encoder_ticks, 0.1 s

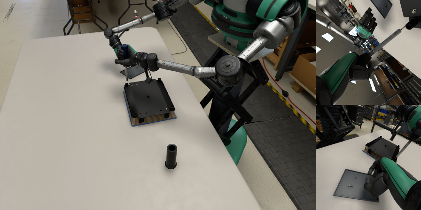R joints 45 39 -36 45 92 -102 -93, 431 -334 53, -34 8 -94, -4 99 9, 0, tips 17 36 106, 18 58 108, 7 44 74, -10 40 66, -21 39 59. L joints 60 10 -80 70 -22 3 -14, 588 -202 219, 90 -44 -5, 44 89 12, 0, tips 35 -64 102, 20 -38 67, 5 -37 67, -9 -33 63, -22 -32 60. Torso joints 309. Base. Camera 865 750 819, -36 -64 -68, -88 48 1
2565,2492,1639,2564,3092,886,988,0,17,36,106,18,58,108,7,44,74,-10,40,66,-21,39,59,2736,2159,1139,2849,1800,2085,1886,0,35,-64,102,20,-38,67,5,-37,67,-9,-33,63,-22,-32,60,309,0,0,2048

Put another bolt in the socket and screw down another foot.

2562,2499,1612,2568,3045,899,855,0,17,36,106,18,58,108,7,44,74,-10,40,66,-21,39,59,2741,2161,1133,2851,1804,2083,1891,0,35,-65,102,21,-44,58,5,-46,59,-11,-43,53,-22,-42,46,310,0,0,2048
